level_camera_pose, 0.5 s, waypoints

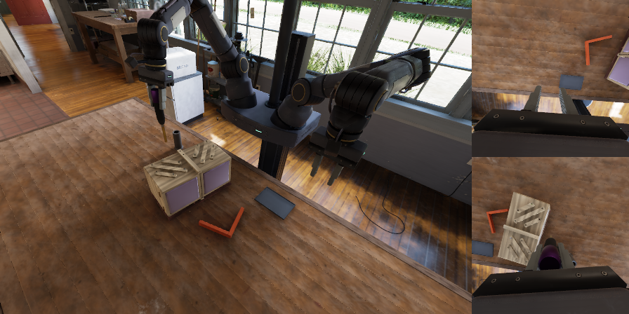R -261 361 690, -8 98 -16, -90 0 44, 29. L 243 382 380, 0 100 0, -76 0 65, 36. Base. Camera 725, 3 65 76, 100 -5 0
R435590423492598484410500544029 L561595345500600500424500565036 B500500500

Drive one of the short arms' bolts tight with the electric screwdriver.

R437589402492598483410500544019
